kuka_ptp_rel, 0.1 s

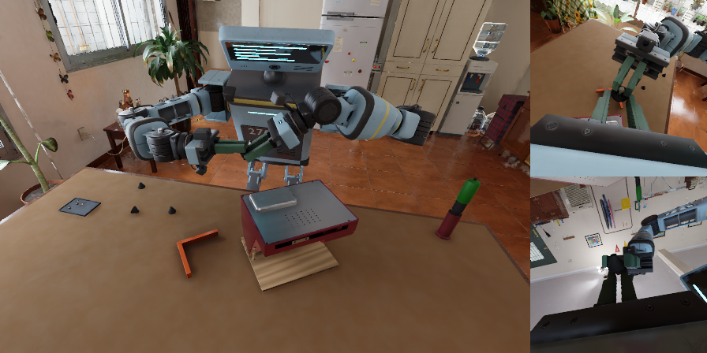R joints 113 40 -77 94 -6 37 95, 550 -10 360, 0 99 11, -100 0 -1, 9. L joints 131 38 -80 102 -72 49 -7, 547 11 343, 26 -78 -57, -95 -31 -1, 28. Torso joints 355. Base. Camera 1099 147 649, -82 -14 -55, -19 98 3

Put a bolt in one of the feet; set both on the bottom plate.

R: GRIP(18.3)
L: GRIP(0.0)
